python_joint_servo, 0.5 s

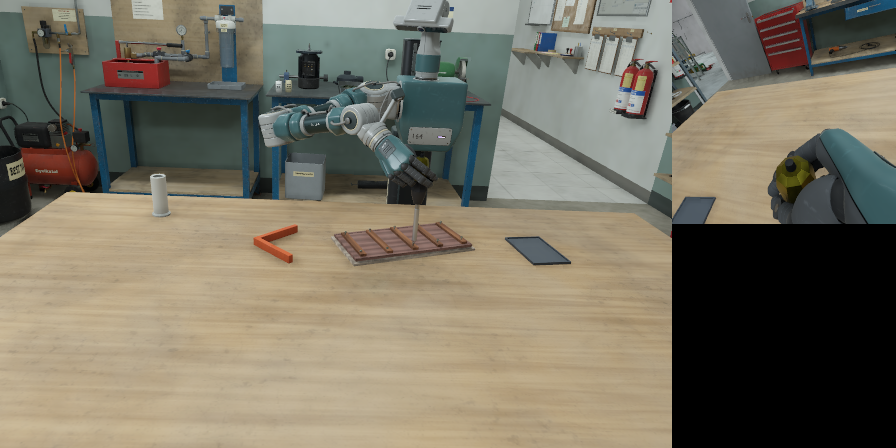R joints 71 57 -62 108 83 -45 67, 581 -67 186, -2 79 -61, 100 -1 -4, 0, tips 14 40 122, 23 49 123, 6 50 123, -10 44 55, -22 42 51. Torso joints 537. Base. Camera 1684 -306 527, -92 2 -38, 1 100 4
arm.servo_j([1.243, 0.998, -1.083, 1.880, 1.457, -0.790, 1.174])
arm.gripper.move(0.000)
arm.move_thumb(0.014, 0.040, 0.122)
arm.move_index(0.023, 0.049, 0.123)
arm.move_middle(0.006, 0.050, 0.123)
arm.move_ring(-0.010, 0.044, 0.055)
arm.move_little(-0.022, 0.042, 0.051)
torso.move(0.537)
base.move(0.000, 0.000, 0.000)

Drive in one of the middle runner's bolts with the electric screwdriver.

arm.servo_j([1.245, 0.998, -1.083, 1.880, 1.456, -0.793, 1.175])
arm.move_thumb(0.014, 0.069, 0.107)
arm.move_index(0.018, 0.032, 0.114)
arm.move_middle(0.005, 0.036, 0.114)
arm.move_ring(-0.010, 0.042, 0.057)
arm.move_little(-0.021, 0.041, 0.051)
